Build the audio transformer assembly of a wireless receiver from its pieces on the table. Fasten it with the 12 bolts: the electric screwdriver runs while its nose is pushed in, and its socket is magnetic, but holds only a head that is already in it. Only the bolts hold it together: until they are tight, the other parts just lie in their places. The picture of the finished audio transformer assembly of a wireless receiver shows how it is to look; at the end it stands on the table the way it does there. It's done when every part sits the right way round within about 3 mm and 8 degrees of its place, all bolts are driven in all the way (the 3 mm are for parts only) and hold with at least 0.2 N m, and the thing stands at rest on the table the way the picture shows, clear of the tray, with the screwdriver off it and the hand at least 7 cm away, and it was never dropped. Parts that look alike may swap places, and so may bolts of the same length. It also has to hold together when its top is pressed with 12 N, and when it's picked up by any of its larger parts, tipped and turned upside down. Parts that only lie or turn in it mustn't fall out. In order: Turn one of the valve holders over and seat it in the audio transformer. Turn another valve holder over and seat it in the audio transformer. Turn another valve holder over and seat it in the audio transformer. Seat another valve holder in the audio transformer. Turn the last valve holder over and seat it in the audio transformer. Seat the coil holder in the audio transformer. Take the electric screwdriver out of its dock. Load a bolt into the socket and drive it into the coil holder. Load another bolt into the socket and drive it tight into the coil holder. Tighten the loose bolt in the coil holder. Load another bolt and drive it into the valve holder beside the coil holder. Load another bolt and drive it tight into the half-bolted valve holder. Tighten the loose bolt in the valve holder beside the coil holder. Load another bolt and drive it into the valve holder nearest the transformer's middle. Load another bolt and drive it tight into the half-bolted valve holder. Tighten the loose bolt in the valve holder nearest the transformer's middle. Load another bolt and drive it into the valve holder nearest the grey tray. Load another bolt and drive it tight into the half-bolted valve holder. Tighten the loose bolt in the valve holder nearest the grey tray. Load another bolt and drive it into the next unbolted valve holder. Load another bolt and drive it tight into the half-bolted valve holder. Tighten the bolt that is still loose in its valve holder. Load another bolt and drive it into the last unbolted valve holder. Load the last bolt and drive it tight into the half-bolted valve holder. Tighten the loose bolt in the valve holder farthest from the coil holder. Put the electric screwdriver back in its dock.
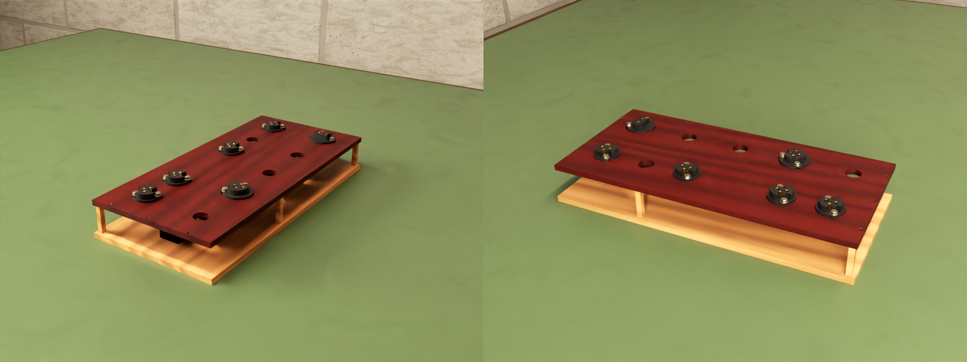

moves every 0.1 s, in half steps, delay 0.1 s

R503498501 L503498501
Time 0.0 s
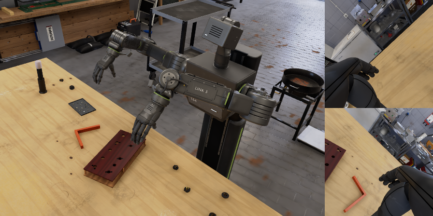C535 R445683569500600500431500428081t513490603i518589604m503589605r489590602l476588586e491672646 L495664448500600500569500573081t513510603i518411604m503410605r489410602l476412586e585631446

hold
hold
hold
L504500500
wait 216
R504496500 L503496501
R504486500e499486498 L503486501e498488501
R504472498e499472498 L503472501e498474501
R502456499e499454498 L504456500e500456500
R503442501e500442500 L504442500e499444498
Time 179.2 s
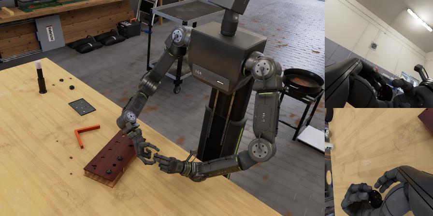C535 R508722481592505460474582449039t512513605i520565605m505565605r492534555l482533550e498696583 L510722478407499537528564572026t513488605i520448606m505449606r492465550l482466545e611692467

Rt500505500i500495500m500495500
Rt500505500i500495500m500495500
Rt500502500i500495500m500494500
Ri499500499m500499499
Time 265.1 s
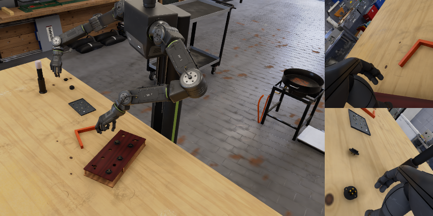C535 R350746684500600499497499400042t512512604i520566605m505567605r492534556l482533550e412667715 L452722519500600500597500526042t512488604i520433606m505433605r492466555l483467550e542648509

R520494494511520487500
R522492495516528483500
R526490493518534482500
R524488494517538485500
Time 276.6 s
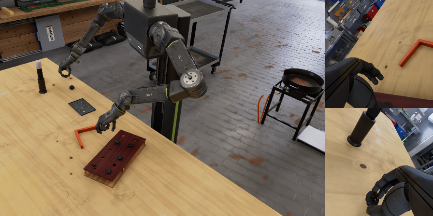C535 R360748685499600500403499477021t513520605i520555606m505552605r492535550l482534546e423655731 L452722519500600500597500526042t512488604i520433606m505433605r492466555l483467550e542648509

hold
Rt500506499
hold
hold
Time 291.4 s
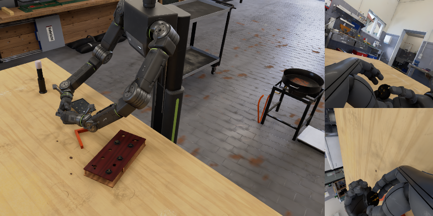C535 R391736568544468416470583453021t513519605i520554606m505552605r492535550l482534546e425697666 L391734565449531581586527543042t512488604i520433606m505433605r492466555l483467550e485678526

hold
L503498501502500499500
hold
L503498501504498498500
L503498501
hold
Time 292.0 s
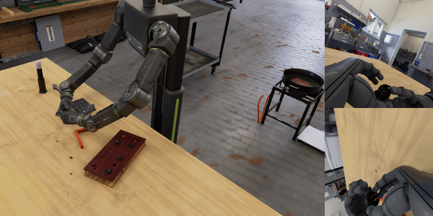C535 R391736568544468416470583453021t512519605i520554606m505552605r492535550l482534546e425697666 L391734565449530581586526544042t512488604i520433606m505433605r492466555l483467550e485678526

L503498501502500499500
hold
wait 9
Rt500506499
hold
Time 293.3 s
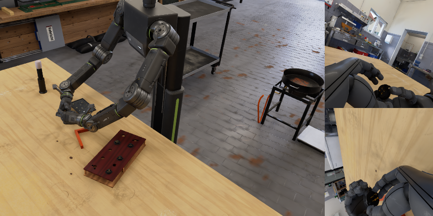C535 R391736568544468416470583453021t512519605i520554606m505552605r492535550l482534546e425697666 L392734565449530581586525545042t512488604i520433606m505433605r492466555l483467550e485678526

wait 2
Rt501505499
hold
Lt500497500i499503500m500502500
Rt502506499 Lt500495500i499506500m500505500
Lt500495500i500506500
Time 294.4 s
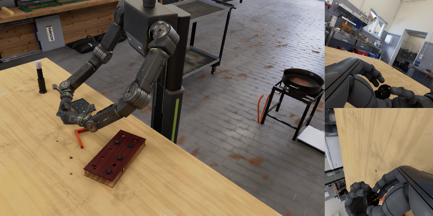C535 R391736568544468416470583453021t512519604i520554606m505552605r492535550l482534546e425697666 L392734565449530581586525545029t513482604i520442605m505440605r492466555l483467550e485678526

Lt500496500i500506500m500505500
Lt500496500i500506500m500505500
Lt500501500i500501500m500505500
Lm500505500
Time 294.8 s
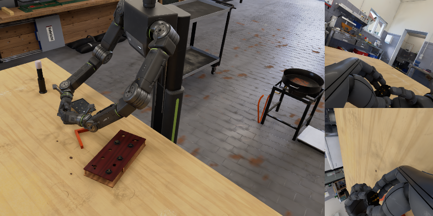C535 R391736568544468416470583453021t512519604i520554606m505552605r492535550l482534546e425697666 L392734565449530581586525545020t513479605i520447606m505446605r492466555l483467550e485678526

Lt500497500i500504499m500501500
Rt501506499 Lt500494499i499506499m500502499r500500499l500500499
Lr500500498l500500498
Li499504499
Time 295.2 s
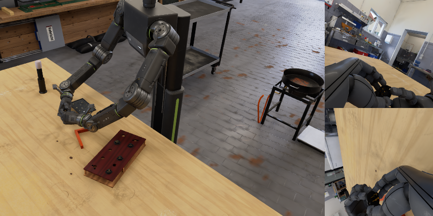C535 R391736568544468416470583453021t512519604i520554606m505552605r492535550l482534546e425697666 L392734565449530581586525545018t512479605i520449606m505448606r492466555l483467550e485678526

Lm500502499r500500498l500500498
hold
Lr500499498
Ll500499499
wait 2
Rt501505500
Rt501502500i500498500 Lt501496500
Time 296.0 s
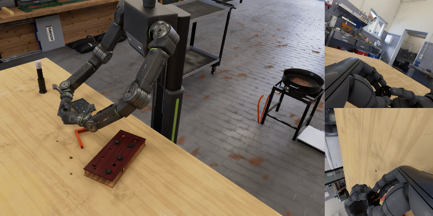C535 R391736568544468416470583453021t512520604i520554606m505552605r492535550l482534546e425697666 L392734565449530581586525545017t512478604i520449606m505448606r492465551l482466547e485678526

Rt500499500i500501500m500501500
Lt501496499
Rt500498500i500502500m500502500
Rt500497500i500503500m500503500
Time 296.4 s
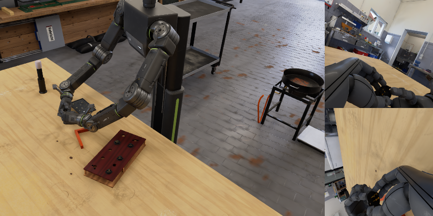C535 R391736568544468416470583453022t512519605i520555606m505552605r492535550l482534546e425697666 L392734565449530581586525545017t512478605i520449606m505448606r492465551l482466547e485678526

Rt500495500i500505500m500506500
Rt501495499i500508499m500511500r500499502l500500501
Rt501498500r500498503l500500502
Rt501501500m500505501l500500503
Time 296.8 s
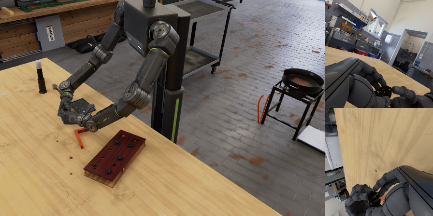C535 R391736568544468416470583453033t512514604i520560606m505559605r492535550l482534546e425697666 L392734565449530581586525545017t512478604i520449606m505448605r492465551l482466547e485678526

Rt500501500i500502500m500502500r500499502 Lm500501499
R500500504t500498500i500503500m500503500r500500502
R499500507l500500501
R497502511 Lm500501500
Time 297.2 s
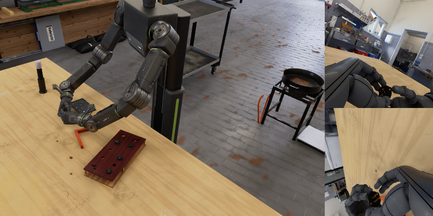C535 R391736568544468416470583453038t512514604i520565605m505565605r492533553l482534549e425697666 L392734565449530581586525545017t512478604i520449606m505448605r492465551l482466547e485678526

R495502516r500501501l500499501
R492506520
R490508525
R489508526
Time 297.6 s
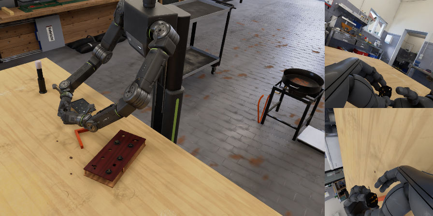C535 R389736570544468416470583453042t512512604i520567605m505567605r492534555l482533550e425697666 L392734565449530581586525545017t512478604i520449606m505448605r492465551l482466547e485678526

R489508526
R492506520
hold
hold
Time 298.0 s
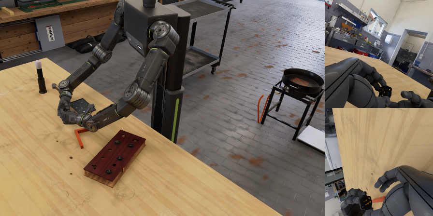C535 R387738574544468416470583453042t512512604i520567605m505567605r492534555l482533550e425697667 L392734565449530581586525545017t512478604i520449606m505448605r492465551l482466547e485678526

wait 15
R501498502
R500498504502498504500 L506500499496500500500
R500496509501496506500 L509500495490500498500
R499494516504494512500 L518502491482500496500e511486481
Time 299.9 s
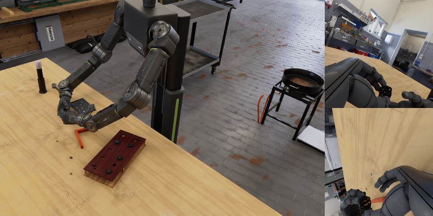C535 R387738575544468416470583453042t512512604i520567605m505567605r492534555l482533550e425697667 L392734565449530581586525544017t512478604i520449606m505448605r492465551l482466547e485678526

R498490521506492517500 L524504485475500495500
R497488529509490522500 L532506479467500492500
R497486533511486526500 L537506476461500491500
R497486538513484529500 L541508475457502491500
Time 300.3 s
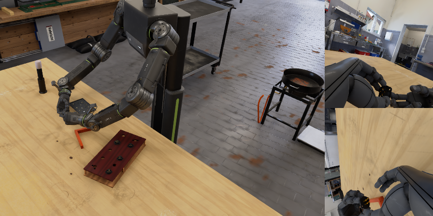C535 R387737577549474417466582454042t512512604i520567605m505567605r492534555l482533550e423696671 L394735563450539577586528542017t512478604i520449606m505448605r492465551l482466547e489676522

R496486540514484531500 L543508474456504489500
R495484543514484531500 L544506473456506489500
R495484543512484532500 L547504474455508487500
R495484543512484532500 L546504476455510487500
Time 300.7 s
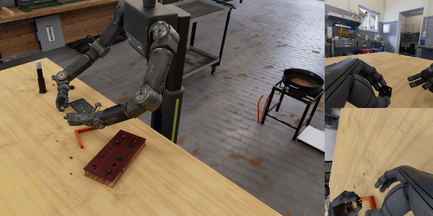C535 R386736584560492421455578457042t512512604i520567605m505567605r492534555l482533550e420693679 L402737557454563563589532532017t512478604i520449606m505448605r492465551l482466547e499674518

R497484542512484532500 L546504476455512487500
R497486542514484531500 L552504474457516486500
R496486540514484531500 L558506468458516483500
R494486541514484531500 L560506467458518483500
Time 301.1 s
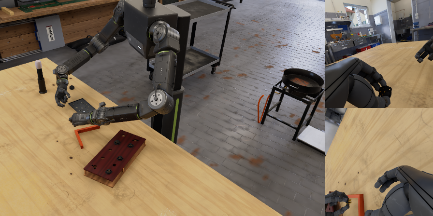C535 R386734591567507426446573458042t512512604i520567605m505567605r492534555l482533550e417689687 L409739553463578550593532520017t512478604i520449606m505448605r492465551l482466547e513681521

R493486539514484531500 L559506470460520484500
R494486541512484532500 L560504472462522483500
R497486542512484532500 L561500475464526482500
R498486544515484533500e484466540 L563498479466528482500
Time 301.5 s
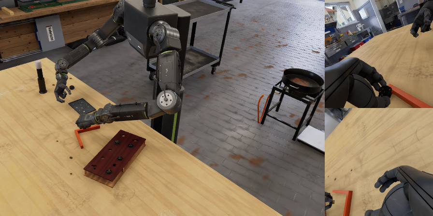C535 R384733599570528434435564459042t512512604i520567605m505567605r492534555l482533550e415685694 L420741546477592530597524500017t512478604i520449606m505448605r492465551l482466547e521679520

R498486544515484533500 L563494479469530482500
R497486542514484531500 L561490480471532483500
R497486542514482531500 L562486481473534482500
R495486543514482531500 L563482483476538483500
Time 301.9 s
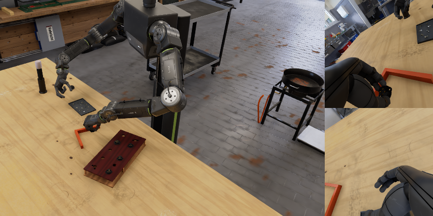C535 R384731606568547444428554457042t512512604i520567605m505567605r492534555l482533550e413680701 L431740542490599514597513480017t512478604i520449606m505448605r492465551l482466547e525671515

R493488544514484531500 L566480484478540484500
R494486541514484531500 L564480485481542485500
R496484540514484531500 L565480487483542484500
R500482540512484532500 L562478486486544485500
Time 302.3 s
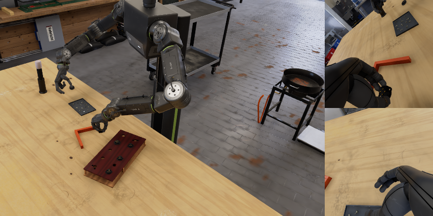C535 R382730614563563455423544454042t512512604i520567605m505567605r492534555l482533550e412674707 L442737538501600501591500458017t512478604i520449606m505448605r492465551l482466547e528663510

R503484541512484532500 L563476488489544488500
R503488541514484531500 L564476489493546490500
R500490540514484531500 L565478491495546491500
R498488539514484531500 L568480492498546492500
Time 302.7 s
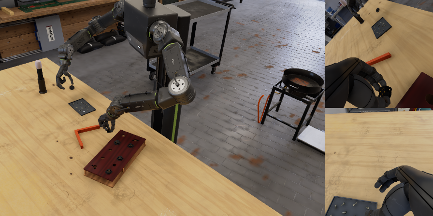C535 R382728621553577466420533450042t512512604i520567605m505567605r492534555l482533550e412669713 L453734536507599492577489437017t512478604i520449606m505448605r492465551l482466547e531655508

R498486539514484531500 L568482492501548493500
R500486540514484531500 L566486493504548495500
R500486540514484531500 L563490495506548499500
R503486541514484531500 L561496496509546500500
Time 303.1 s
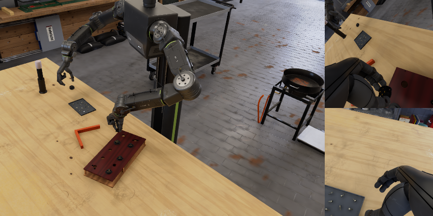C535 R381726628540588477420522445042t512512604i520567605m505567605r492534555l482533550e413664718 L464731534508599489556486418017t512478604i520449606m505448605r492465551l482466547e536649507

R501488542514484531500 L557502498510546502500
R501490542514484531500 L555508499513544503500
R499490541514484531500 L553514498513542504500
R500490540514484531500 L548518498512536505500
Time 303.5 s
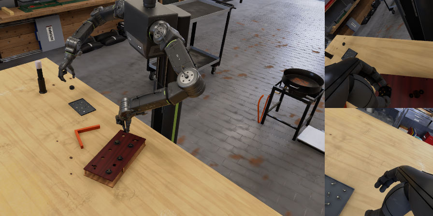C535 R380724635525596487422512439042t512512604i520567605m505567605r492534555l482533550e414658723 L474731533505600492532491406017t512478604i520449606m505448605r492465551l482466547e539646507

R501490538513484529500 L542522499512532505500
R502492535512486528500 L531522500509524504500
R499492530509490522500 L522520500505516502500
R500494522506492517500 L512516501503508501500
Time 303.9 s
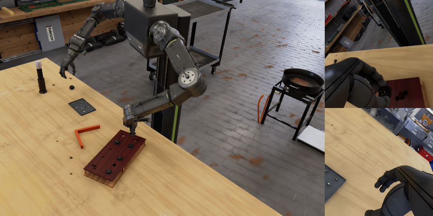C535 R379723642508600496426503432042t512512604i520567605m505567605r492534555l482533550e416653727 L481734533501600499513499401017t512478604i520449606m505448605r492465551l482466547e540647508

R502496517505494511500 L504512500500504500500
R503498510 L503508501
hold
hold
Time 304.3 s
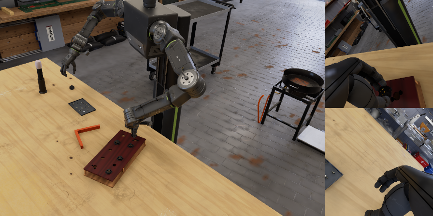C535 R379722645501600500429500430042t512512604i520567605m505567605r492534555l482533550e417650728 L482737533500600500509500400017t512478604i520449606m505448605r492465551l482466547e539648508

hold
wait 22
L502500499
L505506497503496501500
L509512495503494501500
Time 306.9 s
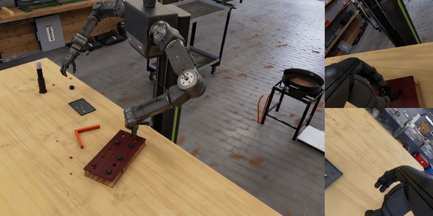C535 R379722645500600500429500429042t512512604i520567605m505567605r492534555l482533550e417650728 L483737533501600500509500400017t512478604i520449606m505448605r492465551l482466547e540648508

L512518496504492500500
L512518496503492501500
L508516498503494501500
L504512500
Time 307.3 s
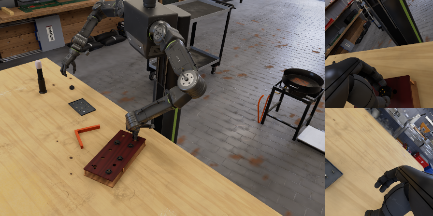C535 R379722645500600500429500429042t512512604i520567605m505567605r492534555l482533550e417650728 L484740532500600502513502401017t512478604i520449606m505448605r492465551l482466547e540649508

L503510501
L503508501500498500500
L503508501
L503506501
